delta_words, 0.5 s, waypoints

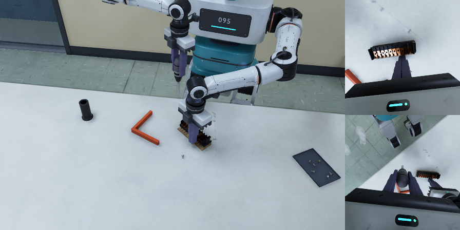R 26 760 1022, 0 100 0, 59 0 -81, 35. L 79 931 807, -1 100 -1, 63 0 -77, 0. Base. Camera 961, 0 70 71, 100 0 0

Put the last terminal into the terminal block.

R right 0 tipaway 0 close 10 L right 2 down 4 tipaway 0 open 1
